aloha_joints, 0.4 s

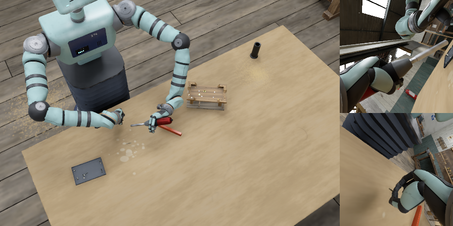R joints 84 40 -90 91 -73 61 62, 425 -12 45, 14 20 -97, -81 58 0, 0, tips 15 34 90, 16 45 91, 5 38 53. L joints 83 49 -114 80 57 65 -22, 588 71 120, 54 -69 -48, -1 56 -83, 0, tips 12 -35 102, 17 -40 103, 4 -35 101. Torso joints 215. Base. Camera 1260 -231 1492, -44 27 -86, 51 86 0
[1.456, 0.852, -1.990, 1.391, 0.998, 1.141, -0.380, 0.00, 0.012, -0.035, 0.102, 0.017, -0.040, 0.103, 0.004, -0.035, 0.101, 1.459, 0.703, -1.571, 1.581, -1.269, 1.072, 1.088, 0.00, 0.015, 0.034, 0.090, 0.016, 0.045, 0.091, 0.005, 0.038, 0.053, 0.215, 0.000, 0.000, 0.000]

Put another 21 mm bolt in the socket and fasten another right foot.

[1.461, 0.856, -1.991, 1.398, 1.001, 1.134, -0.378, 0.00, 0.014, -0.055, 0.092, 0.015, -0.018, 0.089, 0.004, -0.032, 0.099, 1.483, 0.673, -1.560, 1.545, -1.264, 1.085, 1.097, 0.00, 0.016, 0.039, 0.087, 0.017, 0.040, 0.089, 0.005, 0.038, 0.053, 0.215, 0.000, 0.000, 0.000]
